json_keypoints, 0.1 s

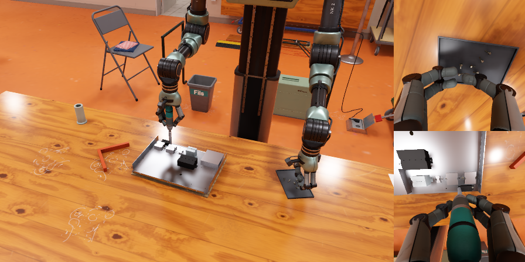R 337 -266 129, 0 -2 -100, -5 -100 2, 19, tips 0 -18 145, 12 19 146, -12 16 146. L 407 269 27, 0 1 -100, -88 -47 0, 7, tips 0 13 129, 12 -11 130, -12 -11 131. Base. Camera 1317 167 827, -78 -26 -57, -32 95 2
{"right": {"points": [337.1, -263.4, 249.4, 337.9, -246.7, 129.0, 336.0, -285.3, 129.8], "thumb": [0.0, -17.9, 144.8], "index": [11.5, 19.5, 146.0], "middle": [-11.5, 16.2, 145.7]}, "left": {"points": [407.8, 268.4, 147.3, 395.6, 262.9, 27.3, 419.2, 275.7, 27.3], "thumb": [0.0, 12.6, 129.4], "index": [11.5, -11.5, 130.4], "middle": [-11.5, -11.3, 130.7]}, "base": [0.0, 0.0, 0.000]}

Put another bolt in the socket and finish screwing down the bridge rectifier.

{"right": {"points": [337.9, -263.3, 248.6, 338.4, -254.1, 128.3, 337.3, -278.0, 128.9], "thumb": [0.0, 6.1, 133.8], "index": [11.5, -5.2, 134.2], "middle": [-11.5, -0.2, 139.3]}, "left": {"points": [407.8, 268.5, 147.2, 395.5, 263.0, 27.2, 419.3, 275.8, 27.3], "thumb": [0.0, 12.8, 129.4], "index": [11.5, -11.6, 130.3], "middle": [-11.5, -11.4, 130.6]}}
